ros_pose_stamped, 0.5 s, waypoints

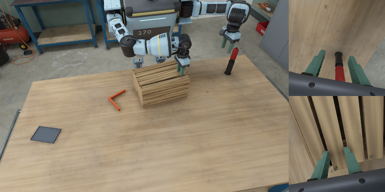R 459 117 176, 0 -2 -100, -99 -16 0, 33. L 399 420 265, 0 0 -100, -99 -16 0, 52. Base. Camera 1331 -203 931, -68 7 -73, 15 99 -4
right_pose: {position: {x: 0.4592, y: 0.1174, z: 0.1759}, orientation: {x: 0.762, y: -0.647, z: 0.006, w: 0.005}}
right_gripper: {position: 0.0329}
left_pose: {position: {x: 0.3988, y: 0.4198, z: 0.2654}, orientation: {x: 0.762, y: -0.648, z: 0.000, w: 0.000}}
left_gripper: {position: 0.0520}
base: {forward: 0.0000, left: 0.0000, turn_left: 0.000}

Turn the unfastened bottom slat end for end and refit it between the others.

right_pose: {position: {x: 0.4608, y: 0.1120, z: 0.1762}, orientation: {x: 0.762, y: -0.647, z: 0.007, w: 0.005}}
right_gripper: {position: 0.0017}
left_pose: {position: {x: 0.3988, y: 0.4197, z: 0.2655}, orientation: {x: 0.761, y: -0.648, z: 0.000, w: 0.000}}
base: {forward: -0.0001, left: 0.0000, turn_left: 0.000}
